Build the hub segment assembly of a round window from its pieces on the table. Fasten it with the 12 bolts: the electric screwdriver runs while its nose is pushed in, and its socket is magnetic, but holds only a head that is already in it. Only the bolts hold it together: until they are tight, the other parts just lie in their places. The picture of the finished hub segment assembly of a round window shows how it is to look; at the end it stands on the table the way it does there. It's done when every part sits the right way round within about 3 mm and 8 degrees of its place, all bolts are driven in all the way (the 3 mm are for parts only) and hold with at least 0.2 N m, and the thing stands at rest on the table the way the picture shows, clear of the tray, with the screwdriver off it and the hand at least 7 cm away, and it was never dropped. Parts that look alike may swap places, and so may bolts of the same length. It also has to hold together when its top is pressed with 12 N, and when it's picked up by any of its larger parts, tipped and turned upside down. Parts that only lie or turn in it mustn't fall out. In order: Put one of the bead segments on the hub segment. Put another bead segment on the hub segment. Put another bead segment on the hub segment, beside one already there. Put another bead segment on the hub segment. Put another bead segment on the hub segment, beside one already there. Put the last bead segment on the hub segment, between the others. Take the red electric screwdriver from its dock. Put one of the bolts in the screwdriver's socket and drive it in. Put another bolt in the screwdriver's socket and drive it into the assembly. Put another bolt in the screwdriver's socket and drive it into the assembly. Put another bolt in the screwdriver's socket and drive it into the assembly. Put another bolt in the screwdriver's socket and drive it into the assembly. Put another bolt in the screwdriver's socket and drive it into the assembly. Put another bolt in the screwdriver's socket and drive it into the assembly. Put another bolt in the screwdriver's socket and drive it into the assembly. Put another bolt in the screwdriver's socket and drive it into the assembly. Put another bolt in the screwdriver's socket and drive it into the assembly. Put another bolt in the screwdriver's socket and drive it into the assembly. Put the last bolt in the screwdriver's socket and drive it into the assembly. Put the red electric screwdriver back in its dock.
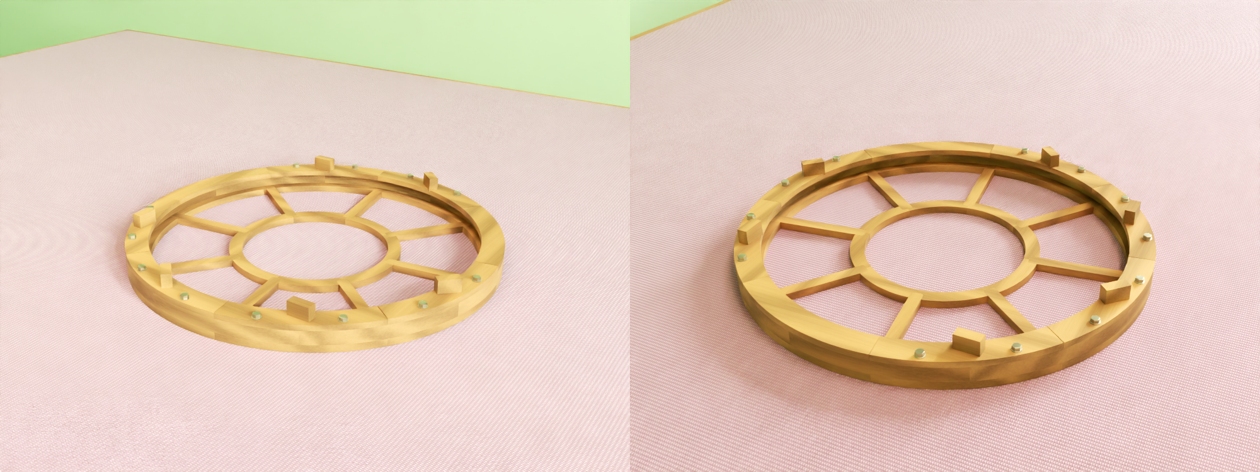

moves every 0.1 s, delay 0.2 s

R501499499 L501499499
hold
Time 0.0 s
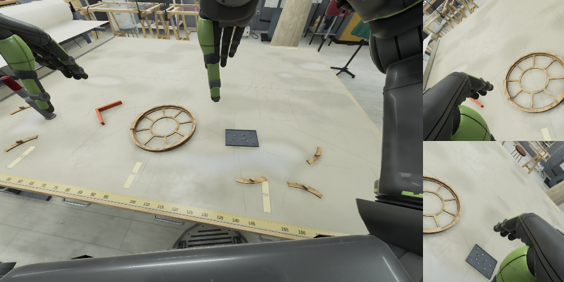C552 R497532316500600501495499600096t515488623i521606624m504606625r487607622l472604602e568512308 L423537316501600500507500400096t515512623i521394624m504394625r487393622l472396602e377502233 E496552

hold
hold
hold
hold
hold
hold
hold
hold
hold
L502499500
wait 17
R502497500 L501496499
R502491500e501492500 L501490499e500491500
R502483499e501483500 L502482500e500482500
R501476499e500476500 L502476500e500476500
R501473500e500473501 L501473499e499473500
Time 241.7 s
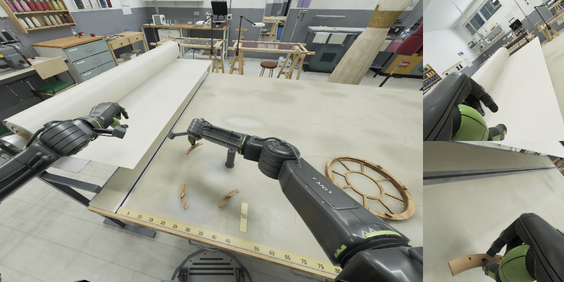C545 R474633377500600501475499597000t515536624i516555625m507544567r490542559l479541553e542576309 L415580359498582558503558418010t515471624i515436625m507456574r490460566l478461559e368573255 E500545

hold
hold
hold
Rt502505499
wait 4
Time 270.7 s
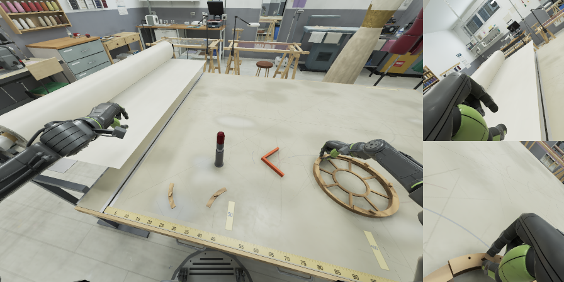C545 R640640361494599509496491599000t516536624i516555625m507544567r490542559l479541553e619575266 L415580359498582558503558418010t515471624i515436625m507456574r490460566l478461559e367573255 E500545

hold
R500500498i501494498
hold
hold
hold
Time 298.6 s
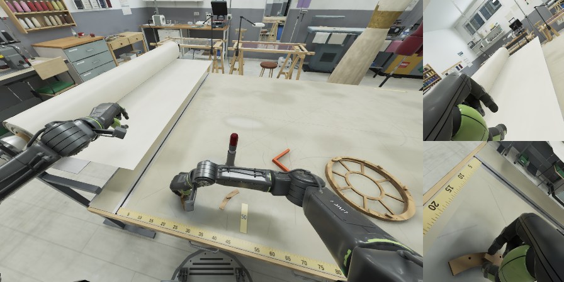C545 R466644316499600501405499530005t515532624i515562625m507542572r490540565l478540557e565597298 L415580359498582558503558418010t515471624i515436625m507456574r490460566l478461559e367573255 E500545

Rt500505500i501495500
Rt500504500i500502500
Rt500501500i500498500
Rt501504498i501495498m500500497r500500498l501500498
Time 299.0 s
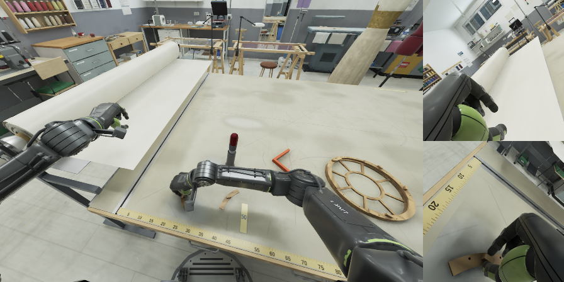C545 R466644316499600501405499530001t515535624i516559625m506543575r490540566l479539560e565597298 L415580359498582558503558418010t515471624i515436625m507456574r490460566l478461559e367573255 E500545

R501498499r500500497
R501491499t501505498i501494498m500500497l501500497e500494505
R500483499t500504499m500500497r500500497l500500497
R501474499m500500497r500500497
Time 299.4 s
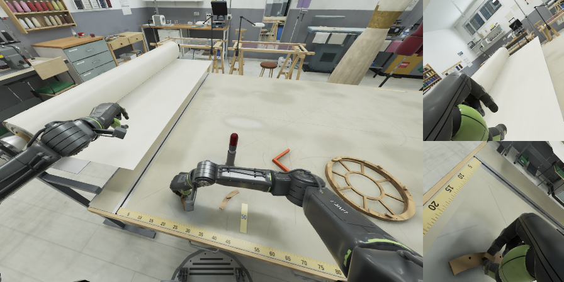C545 R466644316499600501405499530000t515537623i516557624m506544572r490540564l479539558e565596298 L415580359498582558503558418010t515471624i515436625m507456574r490460566l478461559e367573255 E500545

R501468499m500500497r500500497l500500498
R501472500m500500497r500501498l500501498
R501481499m500500497r500501498
R501490499
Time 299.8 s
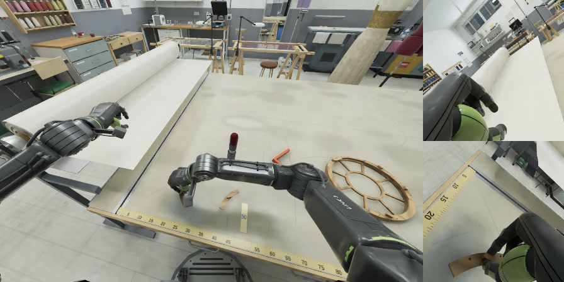C545 R466634316499600501405499530000t515537624i516557625m506544569r490540561l479539555e565591301 L415580359498582558503558418010t515471624i515436625m507456574r490460566l478461559e367573255 E500545

Rr500501499
hold
hold
hold
hold
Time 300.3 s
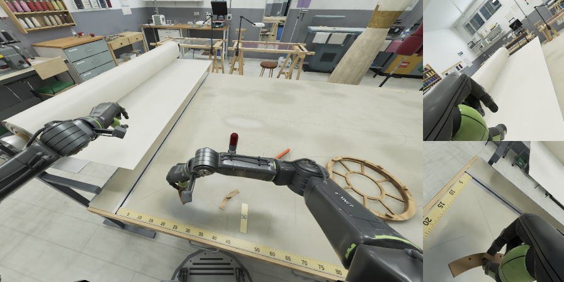C545 R466629316499600501405499530000t515537624i516557625m506544567r490541559l479540554e565589302 L415580359498582558503558418010t515471624i515436625m507456574r490460566l478461559e367573255 E500545

hold
Rt501504499
hold
hold
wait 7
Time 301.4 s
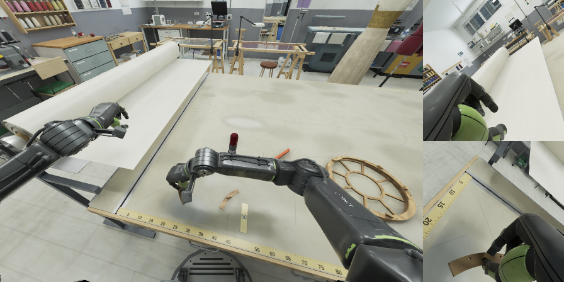C545 R466629316499600501405499530000t515537624i516557625m506544567r490541559l479540554e565589302 L415580359498582558503558418010t515471624i515436625m507456574r490460566l478461559e367573255 E500545

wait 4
B499496500
B496484500
B493469500
B490456501
B489449501
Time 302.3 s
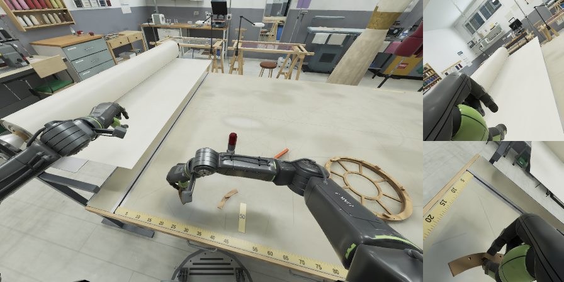C545 R468629315500600501405500530000t515537624i516557625m506544567r490541559l479540554e566589302 L416581359499582557504557418010t515471624i515436625m507456574r490460566l478461559e368573255 E500545

B488447500
B489450500
B491458500
B493470500
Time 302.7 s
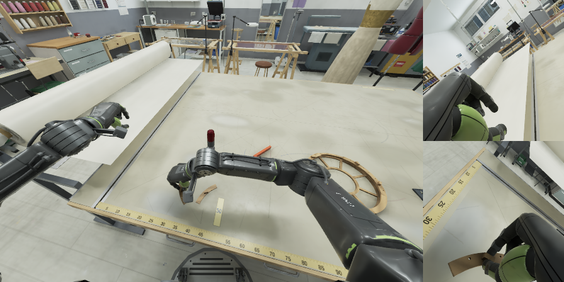C545 R466629316498600501405498530000t515537624i516557625m506544567r490541559l479540554e562589303 L416579359498582558503558418010t515471624i515436625m507456574r490460566l478461559e364573257 E500545

B497486500
hold
hold
hold
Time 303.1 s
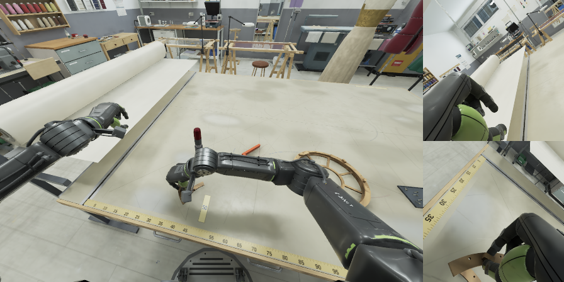C545 R465629316499600501405498530000t515537624i516557625m506544567r490541559l479540554e563589303 L414580359498582558503558418010t515471624i515436625m507456574r490460566l478461559e366573255 E500545

hold
hold
hold
hold
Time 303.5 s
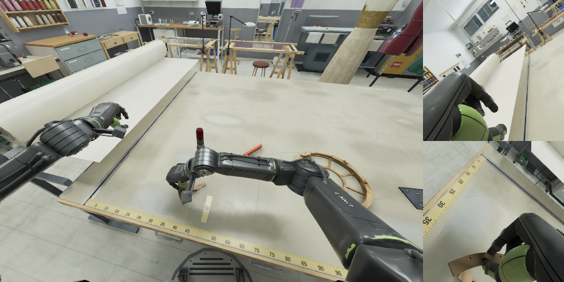C545 R466629316499600501405499530000t515537624i516557625m506544567r490541559l479540554e565589302 L415580359499582558503558418010t515471624i515436625m507456574r490460566l478461559e368573255 E500545

hold
hold
hold
hold
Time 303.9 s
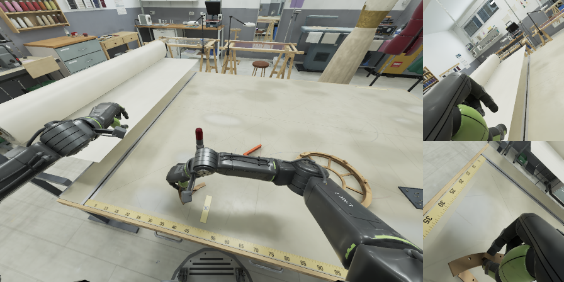C545 R466629316499600501405499530000t515537624i516557625m506544567r490541559l479540554e565589302 L415580359499582558503558418010t515471624i515436625m507456574r490460566l478461559e367573255 E500545

hold
hold
hold
hold
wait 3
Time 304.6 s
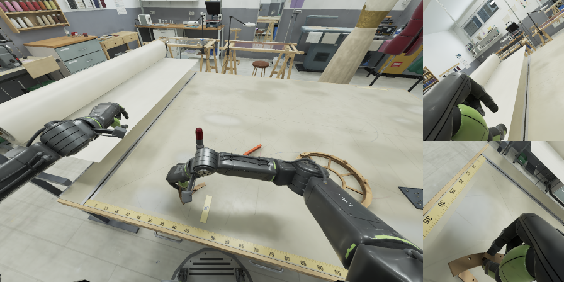C545 R466629316499600501405499530000t515537624i516557625m506544567r490541559l479540554e565589302 L415580359498582558503558418010t515471624i515436625m507456574r490460566l478461559e367573255 E500545

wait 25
Rt501505499
hold
hold
hold
hold
hold
hold
hold
hold
R505496499
R512490499500499500500
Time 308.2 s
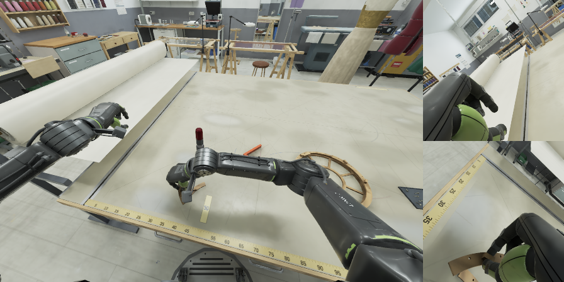C545 R466629316499600501405499530000t516538624i516557625m506544567r490541559l479540554e565589302 L415580359498582558503558418010t515471624i515436625m507456574r490460566l478461559e367573255 E500545

R525489499500498501500
R539494499499497501500
R547498499499497501500
R548499500499497501500
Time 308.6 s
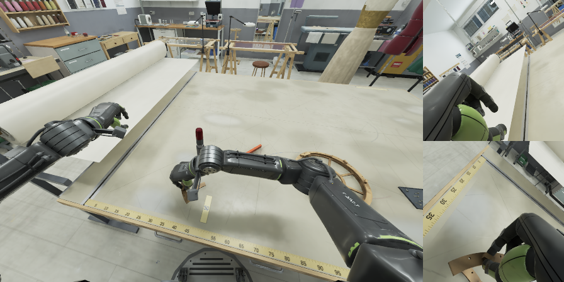C545 R472626316499600501404498528000t516538624i516557625m506544567r490541559l479540554e571588301 L415580359499582558503558418010t515471624i515436625m507456574r490460566l478461559e368573255 E500545

R547499501499497501500
R546499500499497501500
R546499499499497501500t500504499
R547499499499497501500
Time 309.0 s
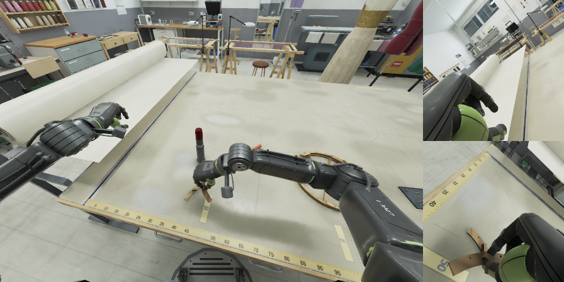C545 R492626316497600500403497524000t516538624i516557625m506544567r490541559l479540554e590585294 L415580359499582558503558418010t515471624i515436625m507456574r490460566l478461559e367573255 E500545

R548500500499497500500
R547499500499497500500i500497499
R546500501499497501500
R547502502499497501500e525484473
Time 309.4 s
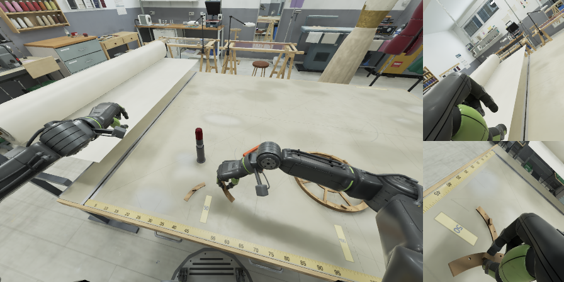C545 R513625316496600499402496520000t515537624i516557625m506544567r490541559l479540554e607580282 L415580359499582558503558418010t515471624i515436625m507456574r490460566l478461559e367573255 E500545

R548501502499497500500
R548498501499497500500
R548497499499497501500
R549498500499497501500
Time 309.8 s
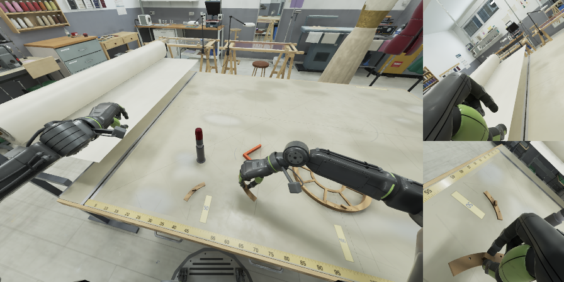C545 R534626316494600497401495515000t515538624i516557625m506544567r490541559l479540554e618574270 L415580359498582558503558418010t515471624i515436625m507456574r490460566l478461559e367573255 E500545

R549499500499497500500
R548500501499497500500
R548501500499497501500
R548500500499497501500
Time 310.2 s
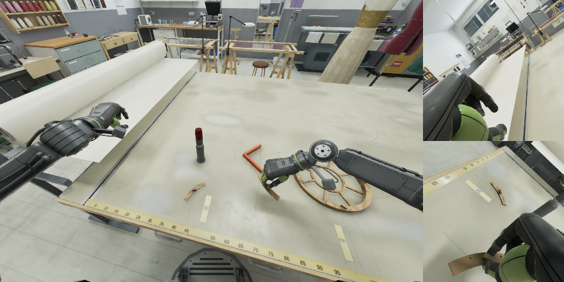C545 R555625316493600496401494511000t515538624i516557625m506544567r490541559l479540554e624568258 L415580359498582558503558418010t515471624i515436625m507456574r490460566l478461559e367573255 E500545

R547499500499497500500
R546499500499497500500
R546501500499497500500
R545504500499497500500
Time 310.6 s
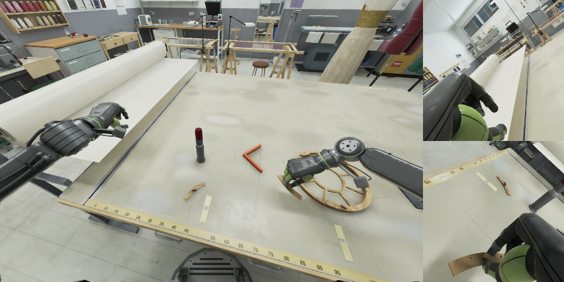C545 R576626316492600494401492507000t515538624i516557625m506544567r490541559l479540554e626565252 L415580359498582558503558418010t515471624i515436625m507456574r490460566l478461559e367573255 E500545

R538509499499497500500
R528514500e498502506
R521518500500498500500
R519519501
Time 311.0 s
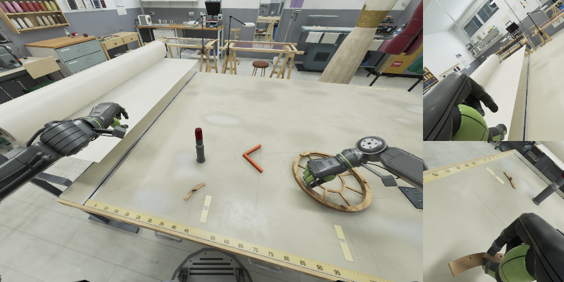C545 R595628316491599493400491503000t515538624i516557625m506544567r490541559l479540554e626565251 L415580359498582558503558418010t515471624i515436625m507456574r490460566l478461559e367573255 E500545

R514517500
R506507500
hold
hold
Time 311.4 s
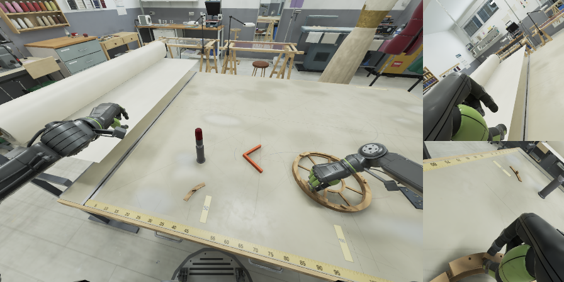C545 R604636317491599492400491501000t515538624i516557625m506544567r490541559l479540554e625568254 L415580359498582558503558418010t515471624i515436625m507456574r490460566l478461559e367573255 E500545

hold
hold
hold
hold
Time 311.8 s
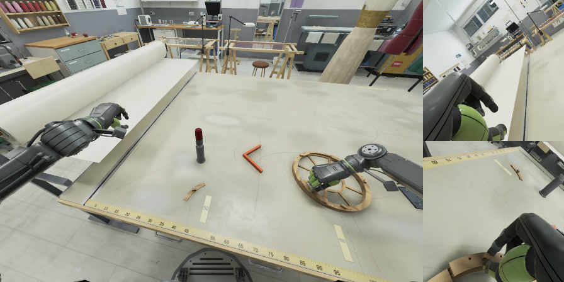C545 R604637317491599492400491501000t515538624i516557625m506544567r490541559l479540554e625568255 L415580359498582558503558418010t515471624i515436625m507456574r490460566l478461559e367573255 E500545

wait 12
Rt500505498
hold
hold
Rt501504499
hold
hold
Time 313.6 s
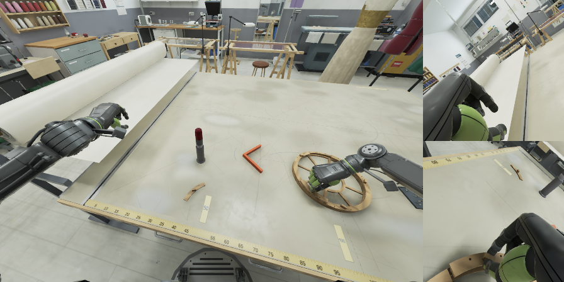C545 R604637317491599492400491501000t515538623i516557625m506544567r490541559l479540554e625568255 L415580359498582558503558418010t515471624i515436625m507456574r490460566l478461559e367573255 E500545

hold
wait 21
Rt500504499
hold
hold
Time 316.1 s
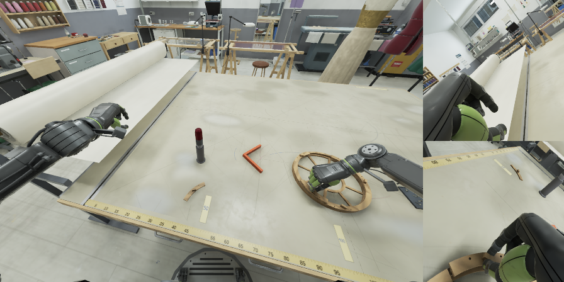C545 R604637317491599492400491501000t515538624i516557625m506544567r490541559l479540554e625568255 L415580359498582558503558418010t515471624i515436625m507456574r490460566l478461559e367573255 E500545

hold
hold
R500500499500499500500
R499502499500499499500
R498505499500499498500
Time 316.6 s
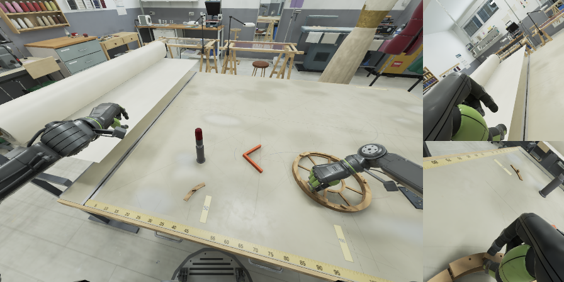C545 R604637317491599492400491500000t515538624i516557625m506544567r490541559l479540554e625568255 L415580359498582558503558418010t515471624i515436625m507456574r490460566l478461559e367573255 E500545

R499505499
R500503499
R501502500500500499500
R502501501
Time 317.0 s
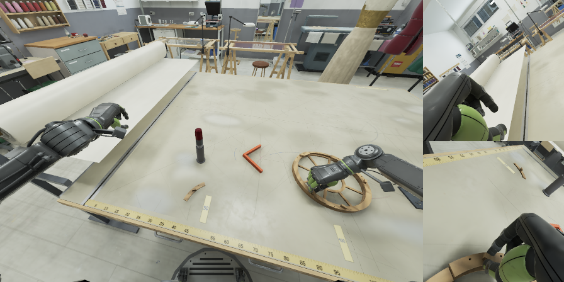C545 R604639317493599492400493500000t515538624i516557625m506544567r490541559l479540554e625569255 L415580359498582558503558418010t515471624i515436625m507456574r490460566l478461559e367573255 E500545

R502501501
R501501500t500502499i500497499
R501501500
hold
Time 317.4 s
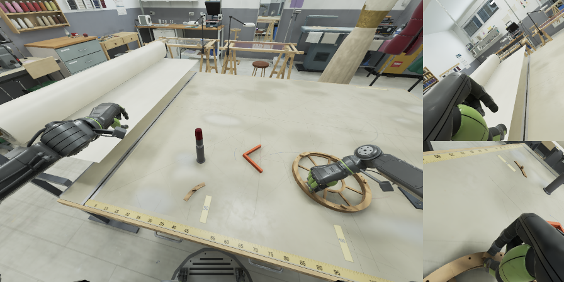C545 R605640317494599492400494500000t515540623i516555624m506544566r490542559l479540554e624569256 L415580359498582558503558418010t515471624i515436625m507456574r490459566l478461559e367573255 E500545

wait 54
Rt501500500i500499500
Rt500496501i499502501m500500503r500499503l500500502
Rt500491501i499507501m500500506r500499505l500499505
Rt500490502i499509501m500500506r500499506
Ri499509501m500500505l500499504
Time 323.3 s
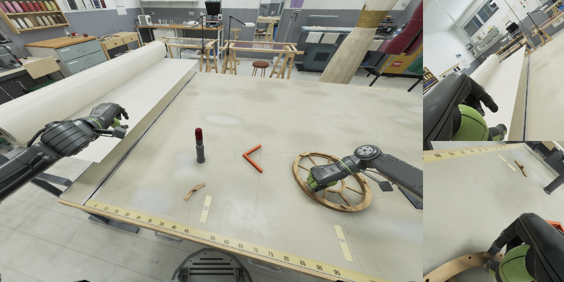C545 R605640317494599492400494500000t515540623i516555624m506544567r490541560l479540554e624570256 L415580359498582558503558418010t515471624i515436625m507456574r490460566l478461559e367573255 E500545

Ri499508501
Rt500498500
Ri499504500r500500501
Ri500501500
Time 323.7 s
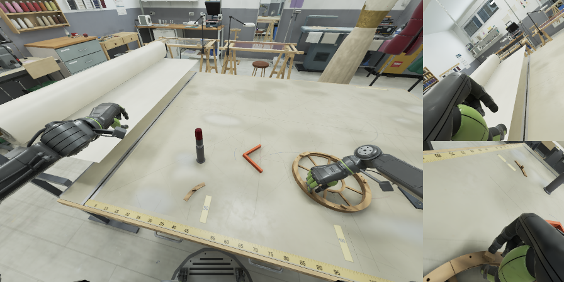C545 R605640317494599492400494500009t515530625i515564625m506544574r490540565l478539560e624570256 L415580359498582558503558418010t515471624i515436625m507456574r490460566l478461559e367573255 E500545

Ri500498500
R500496499
R500491499
R500485499i500499500
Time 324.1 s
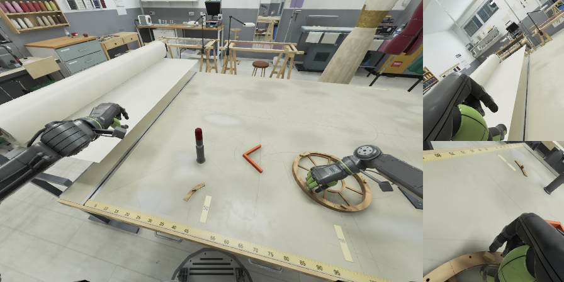C545 R605640317494599492400494500011t515529624i515566626m506544574r490540566l478539560e624570256 L415580359498582558503558418010t515471624i515436625m507456574r490460566l478461559e367573255 E500545

R499480499
R499481499
R500489499
hold
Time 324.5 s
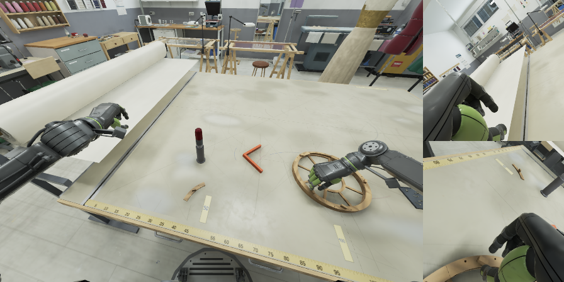C545 R605634317494599492400494500010t515529624i515565626m506544574r490540566l478539560e625568255 L415580359498582558503558418010t515471624i515436625m507456574r490460566l478461559e367573255 E500545

hold
R499499499
hold
hold
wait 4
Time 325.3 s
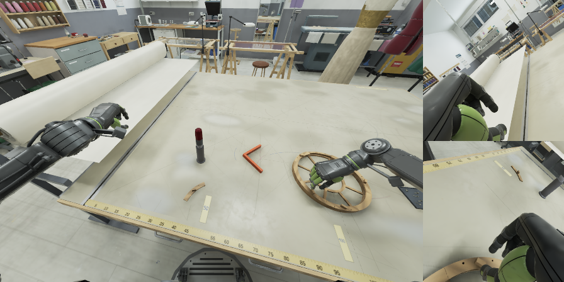C545 R605632317494599492400494500010t515529624i515565626m506544574r490540566l478539560e625567255 L415580359498582558503558418010t515471624i515436625m507456574r490460566l478461559e367573255 E500545

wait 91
R495495499500501500500t500499500i500501500
R487488500500505500500
R475486501501509500500
R463491501501512500500
R454495501501514500500
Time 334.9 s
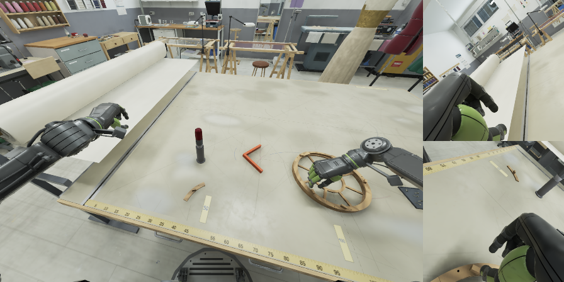C545 R601630318493599492400494505011t515528625i515565626m506544574r490540566l478539560e626566253 L415580359498582558503558418010t515471624i515436625m507456574r490460566l478461559e367573255 E500545

R451497501501515499500
R451499500501515499500
R452501500501515500500
R452500500501515500500
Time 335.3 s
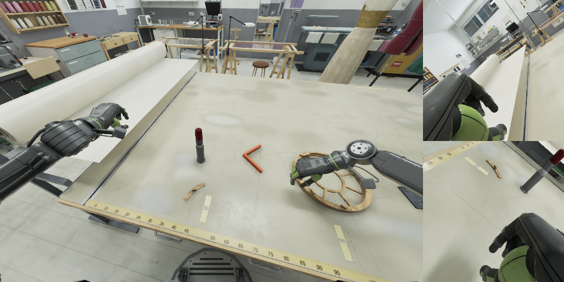C545 R578628319494600495404495528011t515528625i515566626m506544574r490540566l478539560e627563249 L415580359498582558503558418010t515471624i515436625m507456574r490460566l478461559e367573255 E500545

R451499500501515499500e497503510
R452499500501515499500
R452499500501515500500
R451499500501515500500
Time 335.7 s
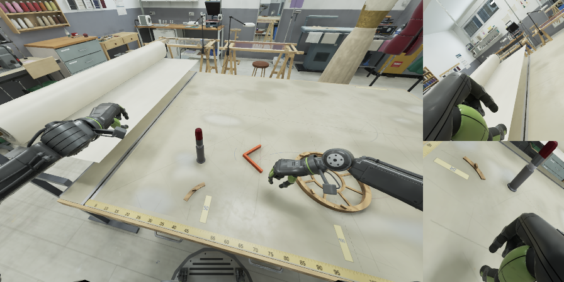C545 R557629320494600497413496549011t515528625i515566626m506544574r490540566l478539560e626566253 L415580359498582558503558418010t515471624i515436625m507456574r490460566l478461559e367573255 E500545

R451499501501515499500
R450500501500515499500
R449500500500515499500
R450498500501516499500e468530536
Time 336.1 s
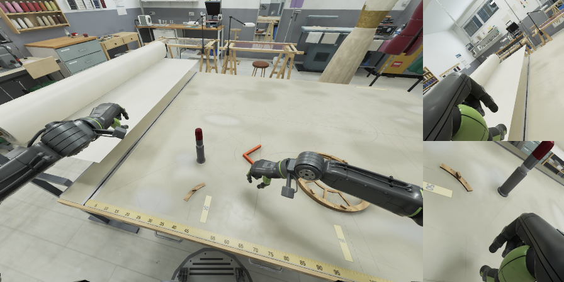C545 R538629320495600499424497565011t515528625i515566626m506544574r490540566l478539560e622572261 L415580359498582558503558418010t515471624i515436625m507456574r490460566l478461559e367573255 E500545

R452497501501516500500
R452498501501515499500
R451499501501515499500
R451499501500515499500
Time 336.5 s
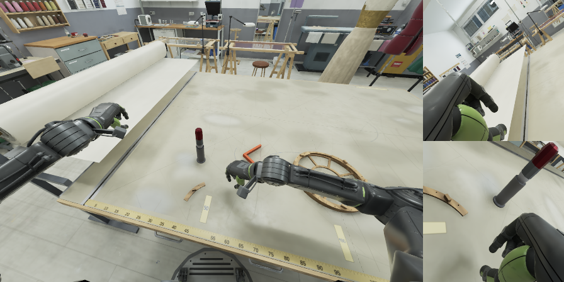C545 R516628321496600500441497581011t515528625i515566626m506544574r490540566l478539560e608585277 L415580359498582558503558418010t515471624i515436625m507456574r490460566l478461559e367573255 E500545

R452499501500515499500e440519528
R452500500500515499500
R454502501500514499500
R461507500501512499500
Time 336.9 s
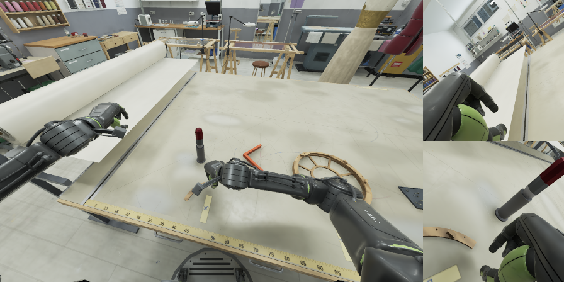C545 R494628322497600501461498592011t515528625i515566626m506544574r490540566l478539560e584596291 L415580359498582558503558418010t515471624i515436625m507456574r490460566l478461559e367573255 E500545

R472515499501509499500
R484515499500505500500
R494507499500502500500
hold
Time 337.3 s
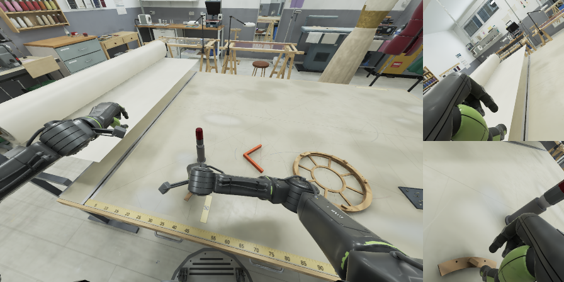C545 R479633322499600501477499597011t515528625i515566626m506544574r490540566l478539560e562601295 L415580359498582558503558418010t515471624i515436625m507456574r490460566l478461559e368573255 E500545

hold
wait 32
R501500499t500502500i500498500
R501508499t500505499i501495499m500500499r500500499l501500499
R502518499500501500500t500507498i501493498m500500497r500500497l501500497e502503496
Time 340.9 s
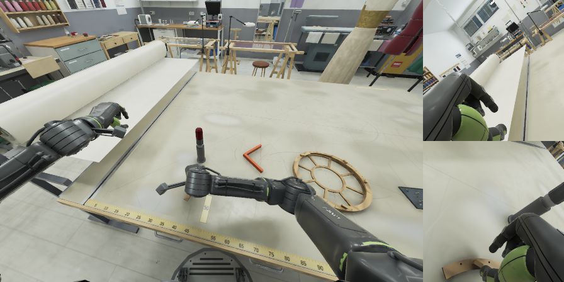C545 R478634322499600501478499597011t515528625i515566626m506544574r490540566l478539560e559602294 L415580359498582558503558418010t515471624i515436625m507456574r490460566l478461559e367573255 E500545

R502520499t500501500i500499500m500500501r499500500l501500500
R502515499t500498501m500500501r500500501l500500501
R502509499m500500502
R502504499i500502500
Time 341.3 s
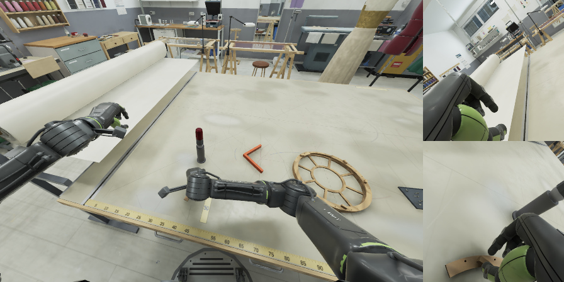C545 R478640322499600501479499598003t515534623i516560624m506544572r490540564l479539558e560604293 L415580359498582558503558418010t515471624i515436625m507456574r490460566l478461559e367573255 E500545

R501503499i500501500
R501503499
hold
hold
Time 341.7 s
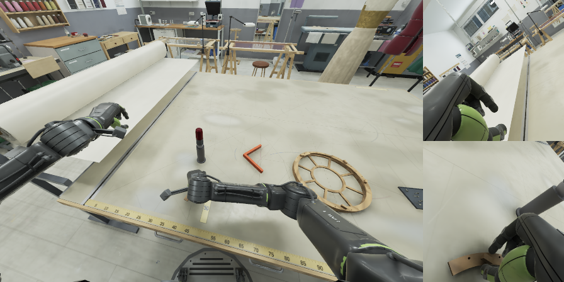C545 R478644322499600501479499598008t515530625i515563625m506544574r490540566l479539560e561605292 L415580359498582558503558418010t515471624i515436625m507456574r490460566l478461559e367573255 E500545

Rt500506500i500495500
hold
Rt500506500i500500499
Rt500506500i500502500
